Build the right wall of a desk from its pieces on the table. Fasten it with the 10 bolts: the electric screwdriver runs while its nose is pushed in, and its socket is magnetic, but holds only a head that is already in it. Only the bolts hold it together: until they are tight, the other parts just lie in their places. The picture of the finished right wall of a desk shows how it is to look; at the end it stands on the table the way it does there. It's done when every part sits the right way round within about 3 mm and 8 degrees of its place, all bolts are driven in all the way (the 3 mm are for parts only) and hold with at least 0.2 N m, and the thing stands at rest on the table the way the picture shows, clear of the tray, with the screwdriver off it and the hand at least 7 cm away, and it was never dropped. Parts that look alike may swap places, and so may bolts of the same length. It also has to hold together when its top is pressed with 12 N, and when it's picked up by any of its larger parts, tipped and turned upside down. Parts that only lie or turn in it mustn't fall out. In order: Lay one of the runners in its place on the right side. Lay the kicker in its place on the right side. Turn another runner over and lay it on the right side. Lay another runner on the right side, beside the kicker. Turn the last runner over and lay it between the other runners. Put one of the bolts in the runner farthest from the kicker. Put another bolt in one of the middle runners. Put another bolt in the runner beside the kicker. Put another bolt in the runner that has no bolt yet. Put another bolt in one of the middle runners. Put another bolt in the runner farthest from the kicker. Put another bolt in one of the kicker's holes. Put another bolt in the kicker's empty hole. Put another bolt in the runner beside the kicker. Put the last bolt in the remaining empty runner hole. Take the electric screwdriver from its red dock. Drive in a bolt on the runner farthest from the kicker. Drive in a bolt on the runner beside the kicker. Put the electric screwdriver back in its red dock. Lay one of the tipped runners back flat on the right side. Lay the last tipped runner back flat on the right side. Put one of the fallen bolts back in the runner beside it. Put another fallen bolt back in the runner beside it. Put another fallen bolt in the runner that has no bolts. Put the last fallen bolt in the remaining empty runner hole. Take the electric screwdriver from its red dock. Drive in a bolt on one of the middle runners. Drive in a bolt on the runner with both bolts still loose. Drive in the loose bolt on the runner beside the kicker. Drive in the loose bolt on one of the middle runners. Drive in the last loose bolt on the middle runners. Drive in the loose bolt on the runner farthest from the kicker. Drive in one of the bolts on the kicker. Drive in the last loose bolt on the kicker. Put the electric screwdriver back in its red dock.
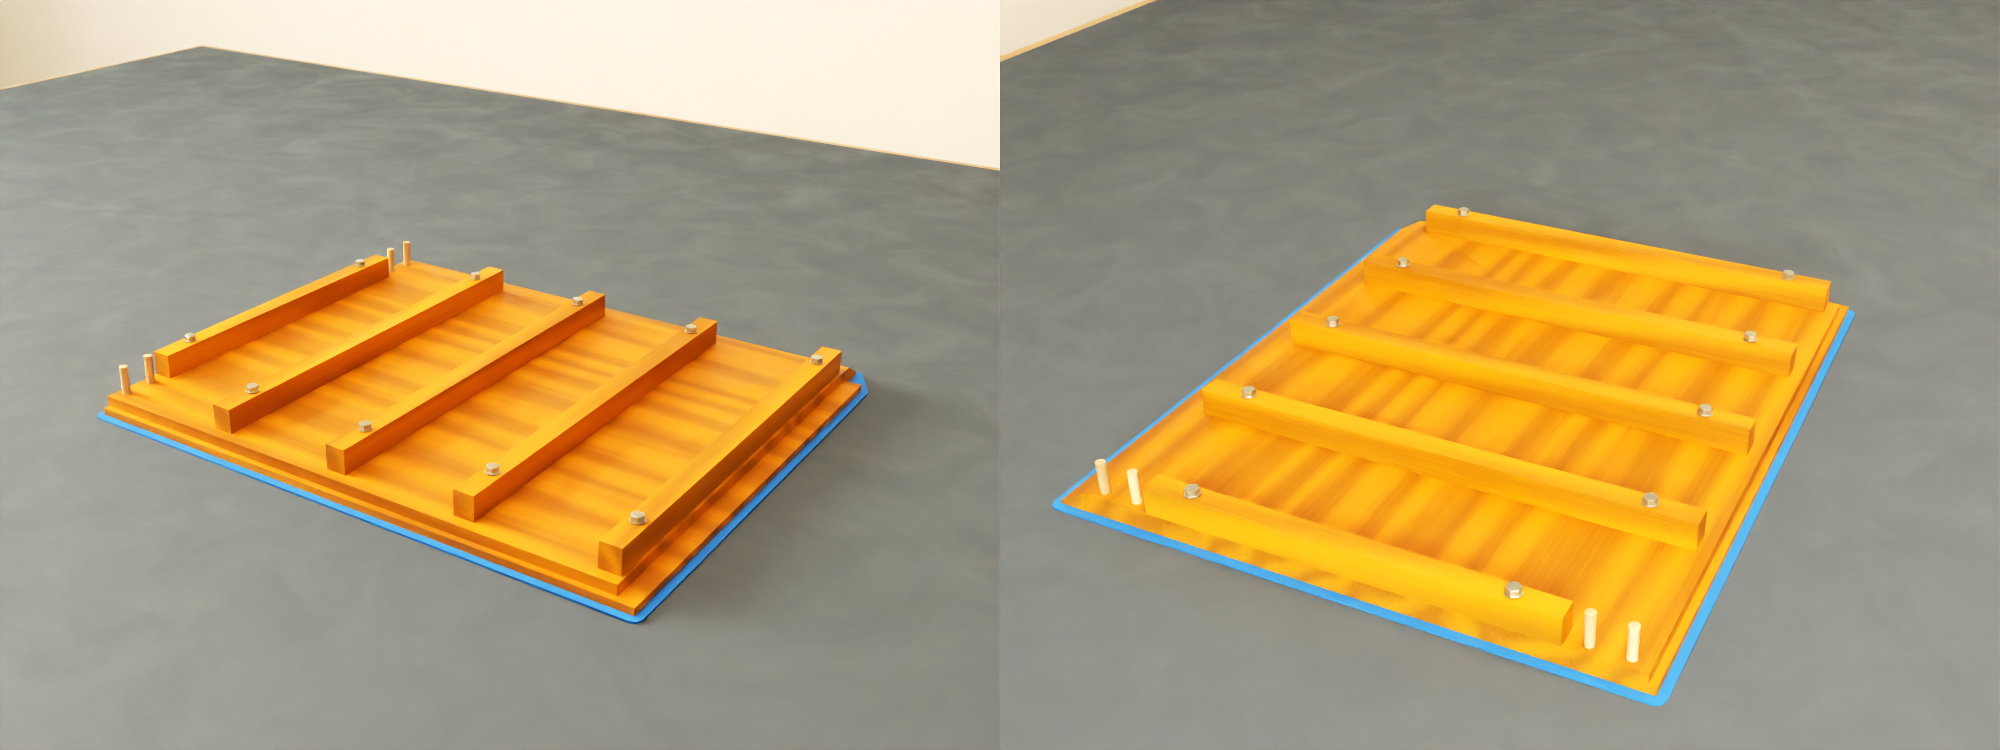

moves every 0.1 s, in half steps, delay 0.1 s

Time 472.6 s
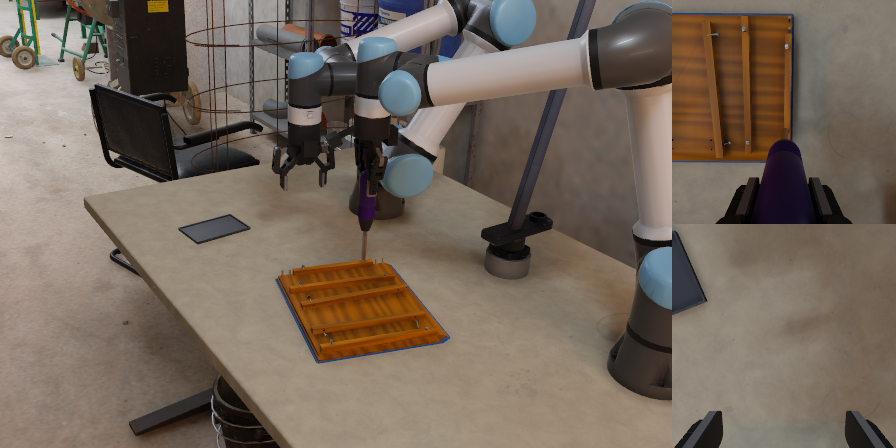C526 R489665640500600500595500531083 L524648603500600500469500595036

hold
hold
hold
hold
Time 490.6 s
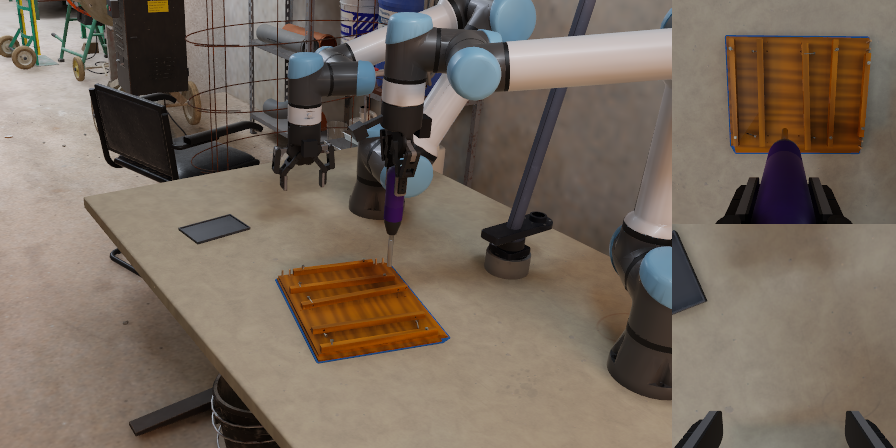C526 R489665640500600500595500531083 L535629558500600501469499595036

L524492404
L523492405
L523492402
L526492402
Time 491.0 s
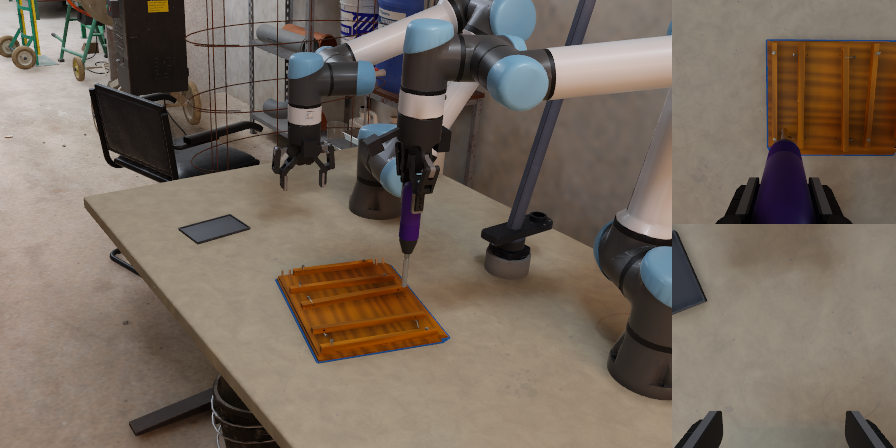C526 R489665640500600500595500531083 L540628536499600501469499595036

L530492401
L531492403
L530492401
L525492405
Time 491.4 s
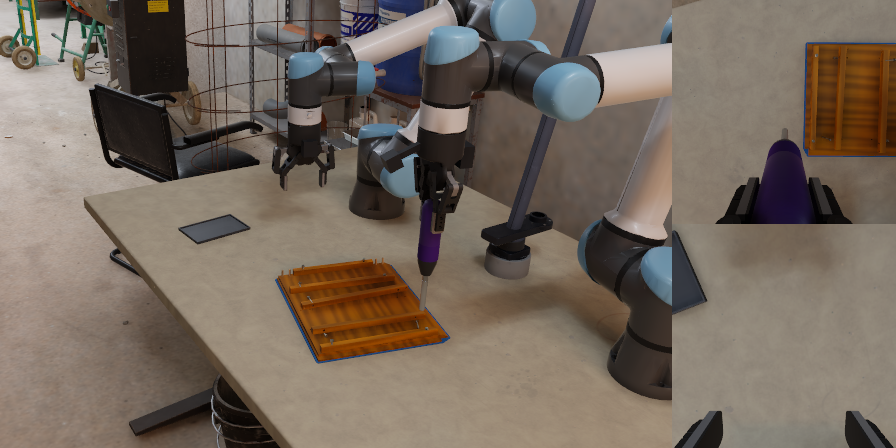C526 R489665640500600500595500531083 L546627515499600501469499595036

L523494405
L523494402
L524494404
L525494405
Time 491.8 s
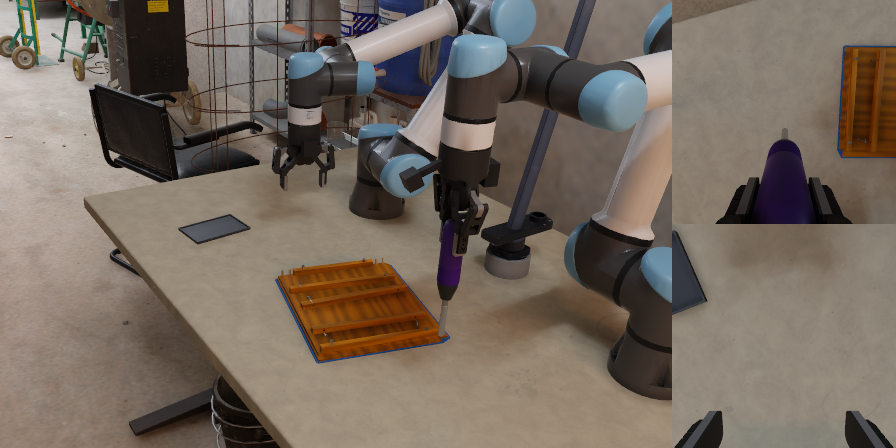C526 R489665640500600500595500531083 L551626494499600500469499595036

L527492404
L526492402
L526492400
L529492400
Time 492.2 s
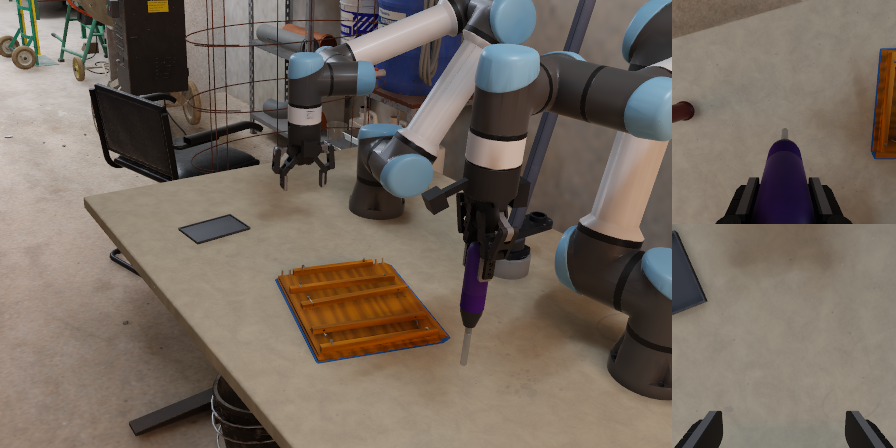C526 R489665640500600500595500531083 L557625473499600500469499595036

L529492400
L526492402
L526494402499500499500
L527494407
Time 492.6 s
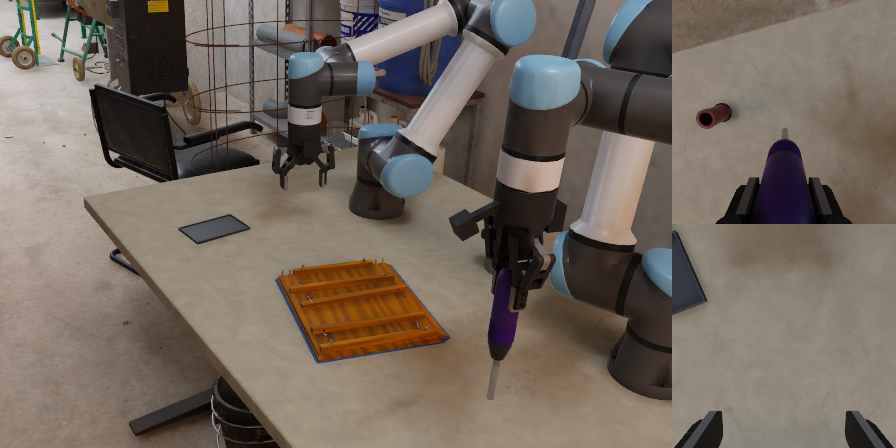C526 R489665640500600500595500531083 L563624451499600500469500595036

L525494405
L524494404
L524502409
L519510425
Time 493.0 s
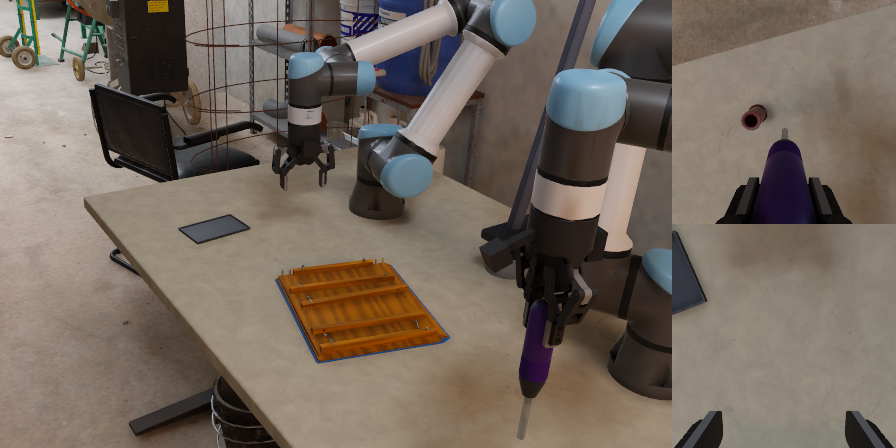C526 R489665640500600500595500531083 L568623430500600500469500595036

L513520443
L509526465
L502524485
L499518496
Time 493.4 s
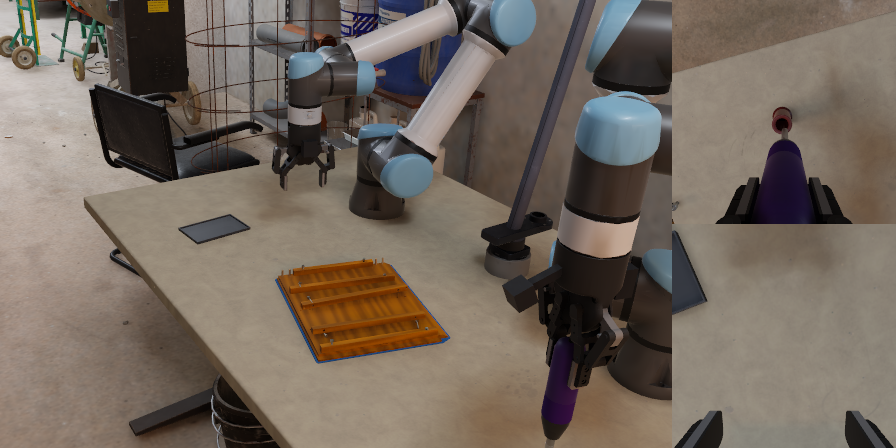C526 R489665640500600500595500531083 L572627417500600500469500595036

L497508500
hold
hold
hold
